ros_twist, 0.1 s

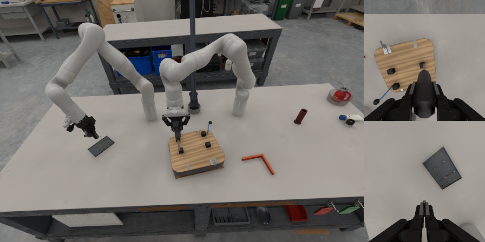R 374 -598 182, 0 19 -98, -98 -20 -4, 2. L 446 -117 292, 1 0 -100, 0 -100 0, 30. Camera 1043 -77 929, -71 -2 -71, 2 100 -5

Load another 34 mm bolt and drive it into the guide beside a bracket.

right_twist: {linear: {x: 0.015, y: 0.109, z: 0.080}, angular: {x: 0.32, y: -0.29, z: 1.08}}
right_gripper: {position: 0.000}
left_twist: {linear: {x: 0.000, y: 0.000, z: 0.000}, angular: {x: 0.00, y: 0.00, z: 0.00}}
left_gripper: {position: 0.020}
